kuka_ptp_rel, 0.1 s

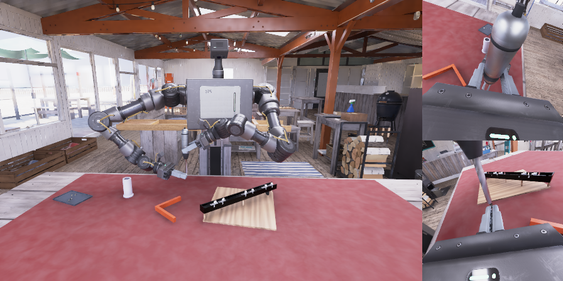R joints 43 70 -120 123 26 17 -149, 283 -201 83, 34 91 -23, 94 -35 0, 2. L joints 50 3 -69 123 -57 -32 -102, 286 -192 221, -8 -87 -48, -100 9 0, 35. Torso joints 741. Base. Camera 1359 -188 527, -96 11 -24, 11 99 0

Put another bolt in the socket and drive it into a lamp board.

R: PTP_REL {A1 0.07, A2 0.06, A3 0.03, A4 0.16, A5 -0.09, A6 -0.11, A7 0.00}
R: GRIP(5.3)
L: GRIP(0.5)
